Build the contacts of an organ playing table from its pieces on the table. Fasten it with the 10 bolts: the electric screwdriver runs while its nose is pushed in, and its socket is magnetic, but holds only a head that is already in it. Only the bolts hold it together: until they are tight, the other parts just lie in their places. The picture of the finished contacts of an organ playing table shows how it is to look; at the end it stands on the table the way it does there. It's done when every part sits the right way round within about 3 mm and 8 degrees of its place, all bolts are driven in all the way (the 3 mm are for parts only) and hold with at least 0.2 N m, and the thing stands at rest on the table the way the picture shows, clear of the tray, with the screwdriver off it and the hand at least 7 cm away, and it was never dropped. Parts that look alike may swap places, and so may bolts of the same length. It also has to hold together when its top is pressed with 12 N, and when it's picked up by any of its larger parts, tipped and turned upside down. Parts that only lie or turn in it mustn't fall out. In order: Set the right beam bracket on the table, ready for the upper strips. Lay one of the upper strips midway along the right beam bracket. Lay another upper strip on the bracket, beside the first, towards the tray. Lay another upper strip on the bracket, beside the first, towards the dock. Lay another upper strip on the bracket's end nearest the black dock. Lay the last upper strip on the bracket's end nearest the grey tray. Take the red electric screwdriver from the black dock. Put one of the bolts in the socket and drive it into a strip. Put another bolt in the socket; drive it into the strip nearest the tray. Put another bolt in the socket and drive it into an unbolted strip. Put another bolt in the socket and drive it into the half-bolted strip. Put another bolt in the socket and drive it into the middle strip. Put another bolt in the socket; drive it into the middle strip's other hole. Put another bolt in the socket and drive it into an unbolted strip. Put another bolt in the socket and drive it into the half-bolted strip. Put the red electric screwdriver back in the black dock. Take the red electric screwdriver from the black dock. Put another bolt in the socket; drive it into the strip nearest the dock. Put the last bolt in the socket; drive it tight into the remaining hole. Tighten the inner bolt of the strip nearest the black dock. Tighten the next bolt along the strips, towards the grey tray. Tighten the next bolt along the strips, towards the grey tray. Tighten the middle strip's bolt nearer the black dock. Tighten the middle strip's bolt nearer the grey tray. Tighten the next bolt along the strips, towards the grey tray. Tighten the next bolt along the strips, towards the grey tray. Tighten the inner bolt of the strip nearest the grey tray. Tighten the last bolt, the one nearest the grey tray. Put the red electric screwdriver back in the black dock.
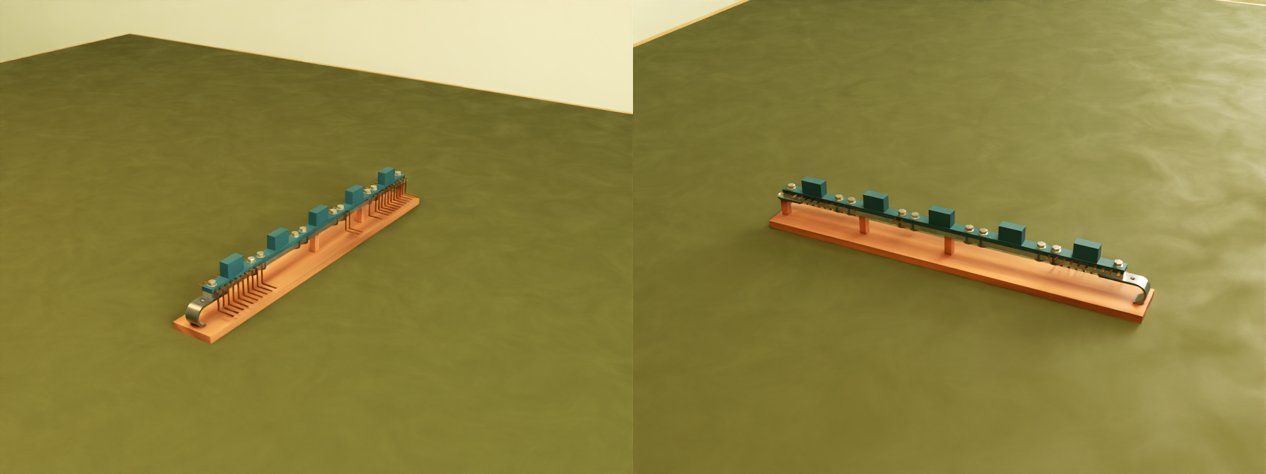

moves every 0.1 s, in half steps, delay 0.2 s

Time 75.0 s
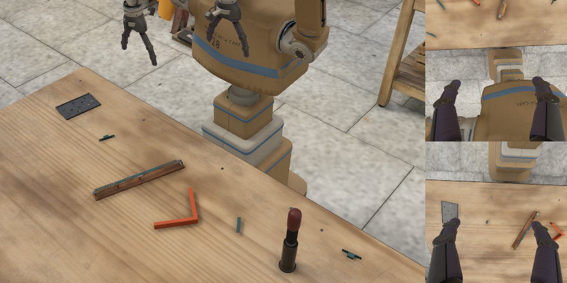C542 R441716599495600495574500432126t500426646i500574647e439650658 L510698579499600497425501566126t500575646i500426647e566637575

R502498502 L502498502
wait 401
R500494502 L502496502
R501482504e502486498 L503484503e498486500
R503466503e502470500 L503466503e498468500
R505456503e502458498 L501456504e498458500
R502462502e503464495 L500460502e496462499
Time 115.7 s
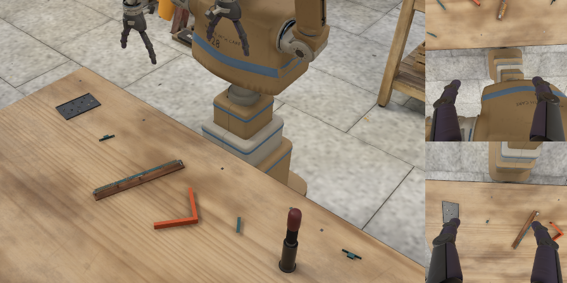C542 R441713599495600495574500432126t500426646i500574647e440649658 L510696579499600497425501566126t500575646i500426647e566636575

R500474500 L502474500e496474499
hold
hold
L500498502
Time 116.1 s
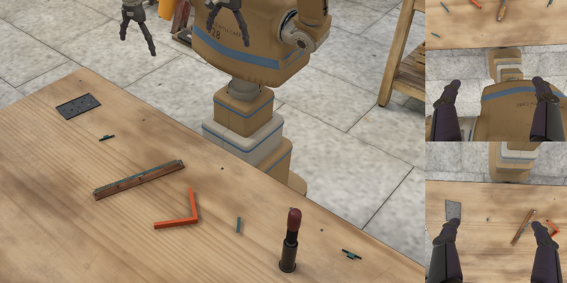C542 R441707599495600495574500432126t500426646i500574647e440641658 L510690579499600497425501566126t500575646i500426647e566628575

hold
hold
hold
hold
hold
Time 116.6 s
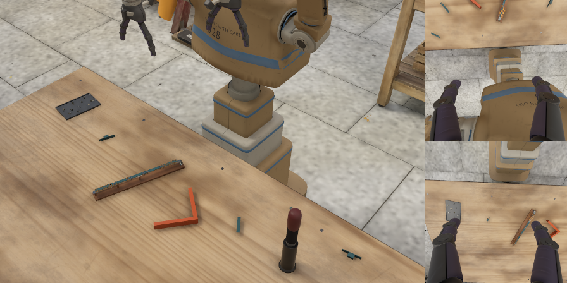C542 R441707599495600495574500432126t500426646i500574647e440641658 L510690579499600497425501566126t500575646i500426647e566628576

hold
B500500497
B502500487
B504499472
B507498456
B509498442
B510498434
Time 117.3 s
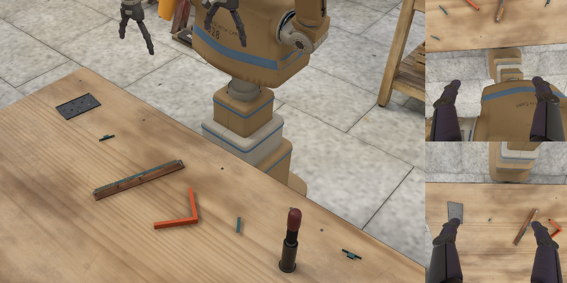C542 R439707602495600495571500430126t500426646i500574647e440641661 L507690579499600497428501569126t500575646i500426647e562628574

L503498503 B510498430
B510497432
B509498437
B508498447
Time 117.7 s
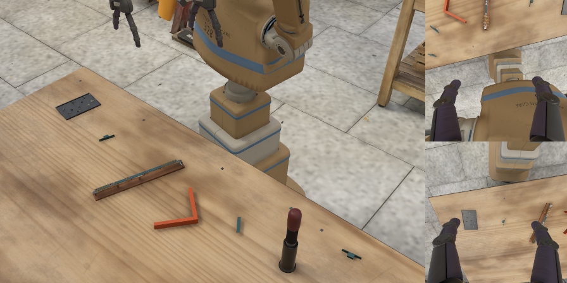C542 R428707618494600496557500418126t500426646i500574647e440641675 L491690582499600497442501581126t500575646i500426647e545628567

B506499463
B503499480
hold
hold
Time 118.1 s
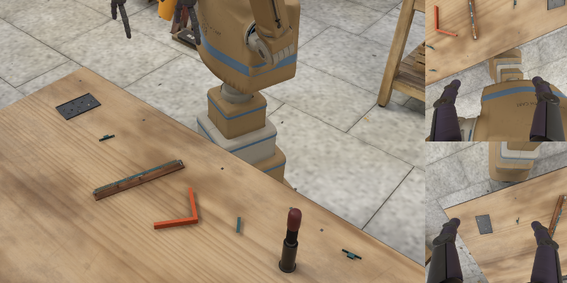C542 R422707632494600497544500410126t500426646i500574647e443641687 L479690588498600497455502589126t500575646i500426647e530628564

hold
hold
hold
hold
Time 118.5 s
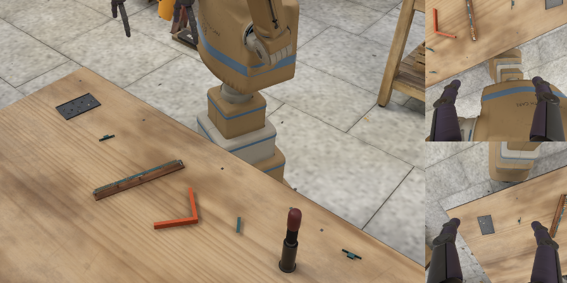C542 R422707633494600497542500409126t500426646i500574647e443641688 L478690588498600497456501590126t500575646i500426647e528628564

hold
hold
hold
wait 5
R503500503 L502500500500498500500t500493500i500507500
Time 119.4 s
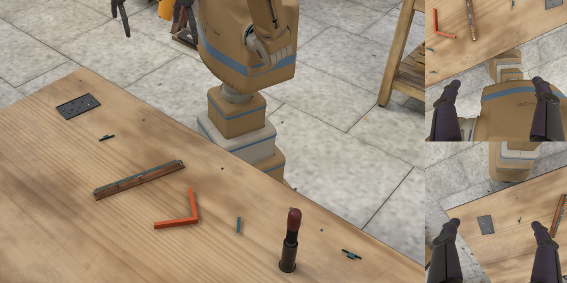C542 R421707633494600497543500410126t500426646i500574647e443641688 L478690588498600497456501590126t500575646i500426647e528628564

R502508510e496500511 L496510493500488500500t500488500i500512500
R499520523e491500526 L490522484500472500500t500489500i500511500e493508479
R497540542e480506549 L482542471500450500500t500491500i500511500e493510469
R496556558 L473558461500430500500t500493500i500511500e483518457
R496564566 L468570454500418502500t500495500i500511500
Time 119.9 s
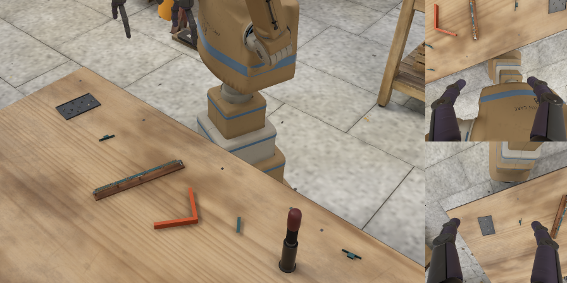C542 R421709635494600497543500410126t500426646i500574647e442641691 L477692586498600497447501585110t500564646i500437647e527629562

R494568569 L465576450498412502500t500495500i500511500
R496568568 L466576448498412500500t500494500i500511500e462534455
R497572570 L466576448500410500500t500493500i500511500
R496568568 L467572452500414502500t500492500i500511500
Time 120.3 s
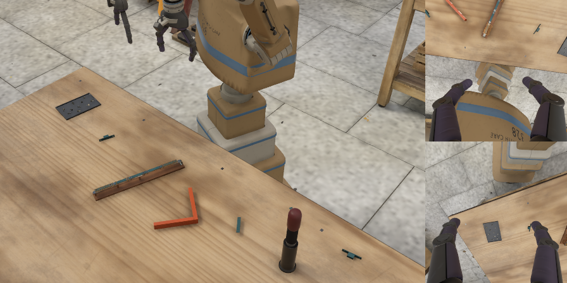C542 R420722648494600497543500410126t500426646i500574647e434646705 L471706577500600497411502545090t500556646i500450647e521635551

R496570568 L465574450498414502500t500492500i500512500
R496566566 L464572448498414502500t500492500i500512500e461546469
R496558560 L465572450498412502500t500492500i500512500
R499542543 L466574448498412500500t500492500i500513500
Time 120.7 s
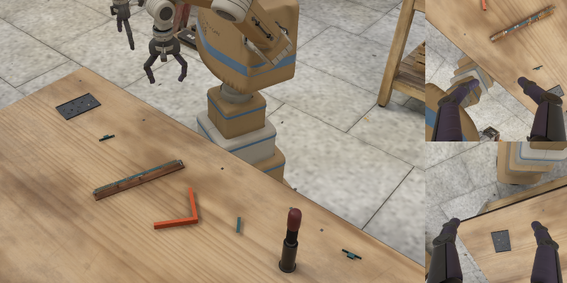C542 R418738662494600497543500410126t500426646i500574647e428655719 L464723566503600498402502482067t500547646i500463647e513643542

R500526527 L466576444498410500500t500489500i500506500
R501510512 L464574446498410502500t500488500i500506500
L465572450498412502500t500487500
L467574450498412502500t500497499i500503499
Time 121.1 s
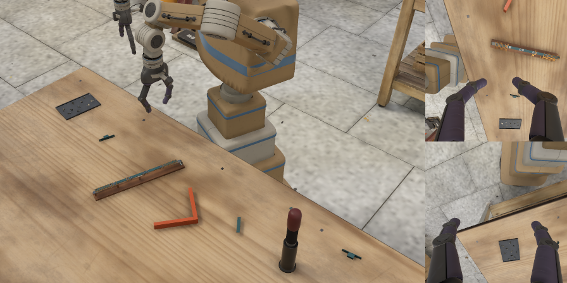C542 R417748672494600497543500410126t500426646i500574647e426662727 L457739556504600499432502427043t500536647i500476647e505654536

L466576448498412502500t500490497i500517495
L464574448498412502500t500481493i500529487e468560495
L464572448498416502500t500476490i500533482
L465570450498424502500t500503502i500487504
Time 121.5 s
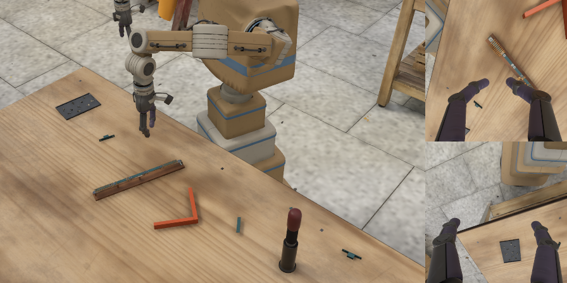C542 R417748672494600497543500410126t500426646i500574647e426662727 L449755546504600501488502401026t500525645i500482646e498667532

L468566454498440502500t500509505
L473558461498464502500
L479548470498484502500i500491503
L485534479
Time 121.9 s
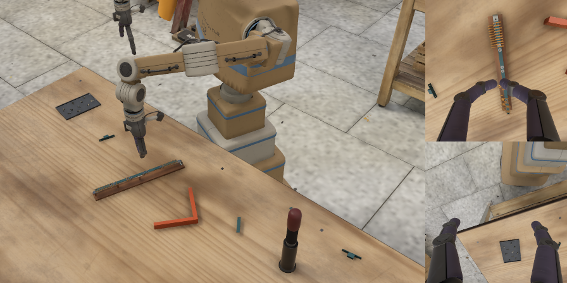C542 R417748672494600497543500409126t500426646i500574647e426662727 L441770536503600503541501409012t500517644i500489644e492680533

L491518488
L499506494
hold
hold
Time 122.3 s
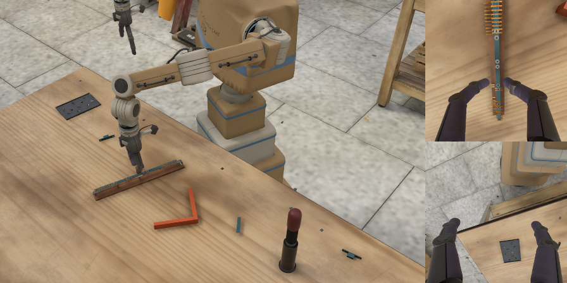C542 R417748672494600497543500410126t500426646i500574647e426662727 L438779531503600503548501412024t500521646i500480647e488687536

hold
hold
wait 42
L504502501
L506508501
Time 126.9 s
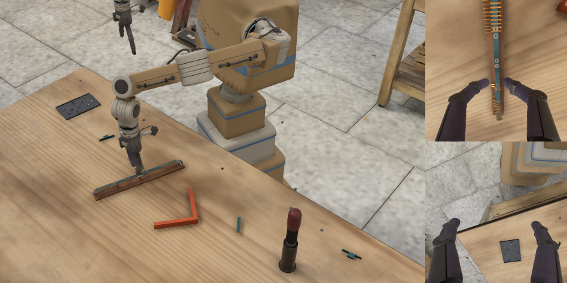C542 R417748672494600497543500410126t500426646i500574647e426662727 L437779531502600502547501412024t500521646i500480647e488687535

L511516502
L511522502
L509526502
L506526501
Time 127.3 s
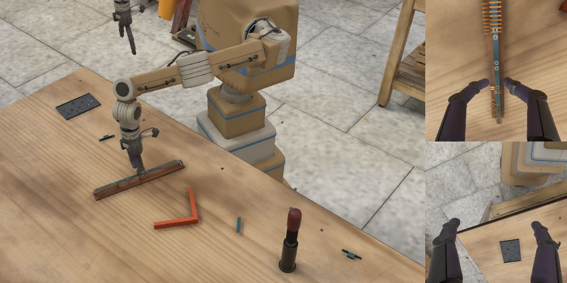C542 R417748672494600497543500410126t500426646i500574647e426662727 L438782531502600502547501412024t500521646i500480647e488688535

L504518501500500502500
L502512502
L502504500
hold
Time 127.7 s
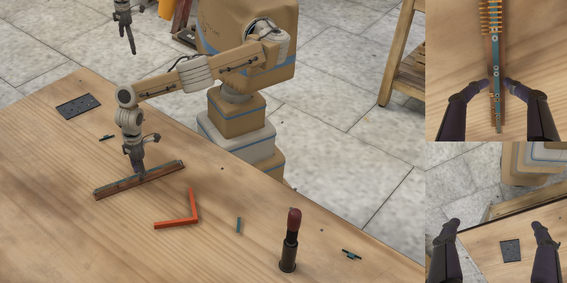C542 R417748672494600497543500410126t500426646i500574647e426662727 L439787531502600503547501412024t500521646i500480647e488691534

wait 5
Lt500498500i500501500
Lt500494500i500505500
hold
Lt500494500i500505500
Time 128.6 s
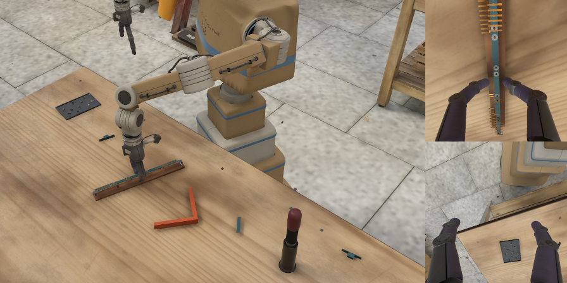C542 R417748672494600497543500410126t500426646i500574647e426662727 L439787531502600503547502412022t500519646i500480647e488692534

Lt500494500i500505500
Lt500494500i500505500
Lt500499500i500505500
Li500506500
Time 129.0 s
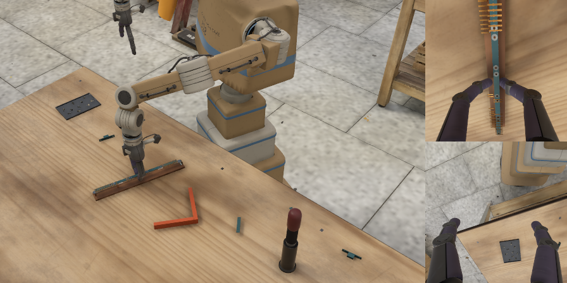C542 R417748672494600497543500410126t500426646i500574647e426662727 L439787531502600503547501412009t500512647i500487647e488692534

Lt500493497i500508496
Lt500485493i500519490
Lt500477488i500527483
Li500529483
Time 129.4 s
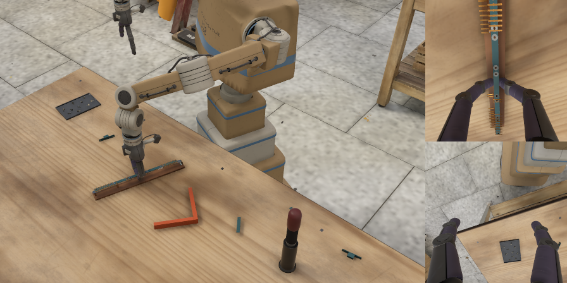C542 R417748672494600497543500410126t500426646i500574647e426662727 L439787531502600503547502412004t500511646i500490647e488692534

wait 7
L504496501
L504490501
L504482501
L504470501
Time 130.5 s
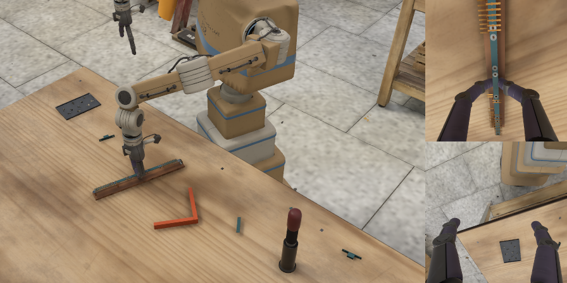C542 R417748672494600497543500410126t500426646i500574647e426662727 L439787531502600503547502412002t500509645i500490646e488692534

L504458499
L505454503502502500500
L508454507502506500500
L516464517500518500500
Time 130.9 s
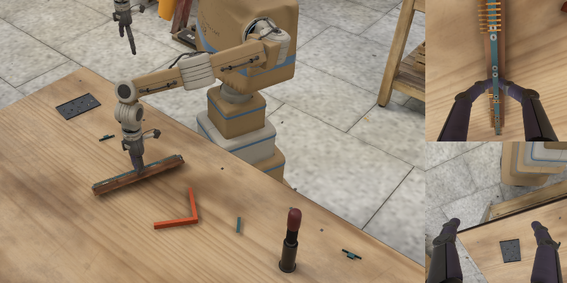C542 R417748672494600497543500410126t500426646i500574647e426662727 L439781531502600503547502412002t500509645i500490646e489689533

L524478528500528500500
L530490535500536500500
L533496538500540498500
L533498540500544498500
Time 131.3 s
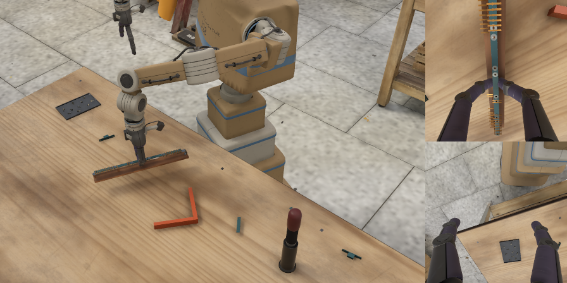C542 R417748672494600497543500410126t500426646i500574647e426662727 L442775535502600503534502406002t500509645i500490646e492683531

L533498542500546500500
L535498542502546500500
L535496542502546500500
L533498542502544500500e501486504
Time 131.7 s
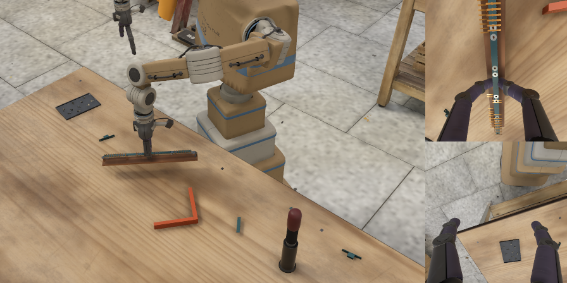C542 R417748672494600497543500410126t500426646i500574647e426662727 L449775543503600501502501400002t500509645i500490646e495681529

L533498542500546500500
L533496542500546498500
L533496542500544498500
L533498542502544500500
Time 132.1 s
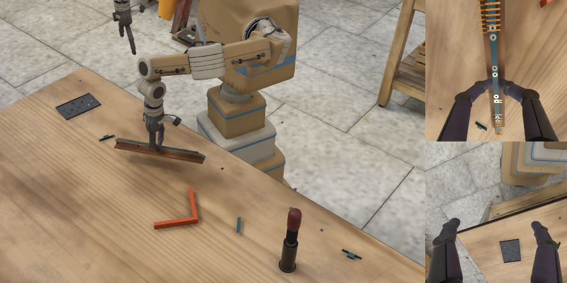C542 R417748672494600497543500410126t500426646i500574647e426662727 L455775551503600500470501405002t500509645i500490646e497678528

L533498542502544500500
L530502536500538500500
L526508533500528500500
L520518524502514500500
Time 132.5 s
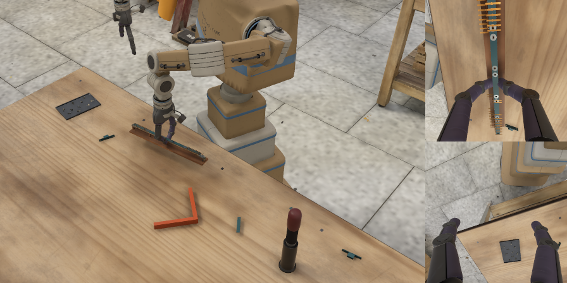C542 R417748672494600497543500410126t500426646i500574647e426662727 L462775560503600499441501419002t500509645i500490646e497676529

L516524517
L513526514
L513526514500500500500
L513526514
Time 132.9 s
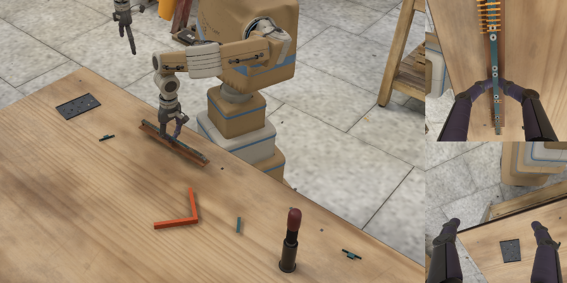C542 R417748672494600497543500410126t500426646i500574647e426662727 L465780564503600500434502425002t500509645i500490646e495678530

L510524510
L508518507
L505512503
L503506503
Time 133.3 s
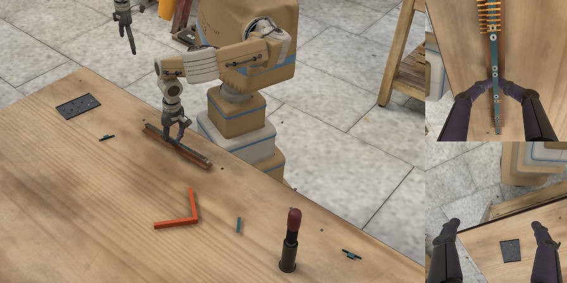C542 R417748672494600497543500410126t500426646i500574647e426662727 L467786567504600499434502425002t500509645i500490646e492682531

L502502502
hold
hold
hold
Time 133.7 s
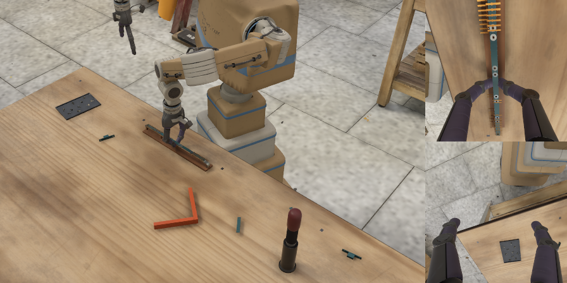C542 R417748672494600497543500410126t500426646i500574647e426662727 L467787567504600500434502425002t500509645i500490646e492684531

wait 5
L502498500t500483492i500523488
Lt500493497i500510496
Lt500501500i500499500
Lt500503500i500497500
Lt500505500i500496500
Lt500510500i500491500
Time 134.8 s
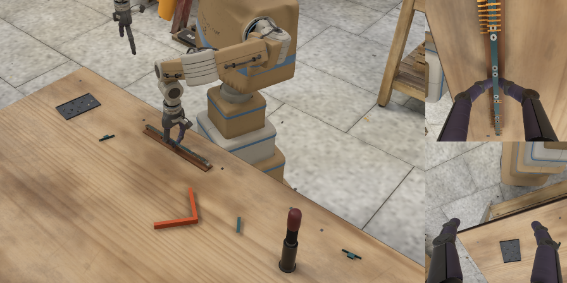C542 R417748672494600497543500410126t500426646i500574647e426662727 L467787567503600500434502425004t500510646i500489646e492684531

Lt500509500
Lt500505500i500495500
hold
hold
